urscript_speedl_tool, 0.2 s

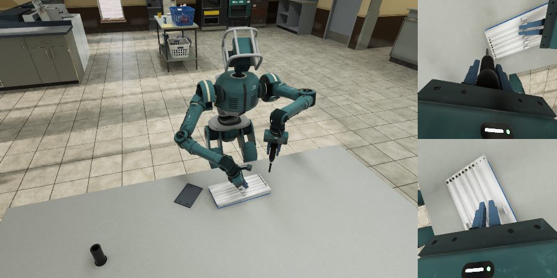R 192 933 923, 53 83 15, 10 11 -99, 8. L 322 764 983, 0 100 0, -97 0 24, 35. Base. Camera 999, 0 57 82, 100 0 0

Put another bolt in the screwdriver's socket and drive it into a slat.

speedl(in_tool([-0.103, -0.031, -0.054, -0.13, -0.24, 1.56]), a=5) # right
rq_move(234) # right
speedl(in_tool([-0.045, -0.011, -0.094, 0.00, 0.00, 0.00]), a=5) # left
rq_move(255) # left
set_base([0.000, 0.000, 0.00])
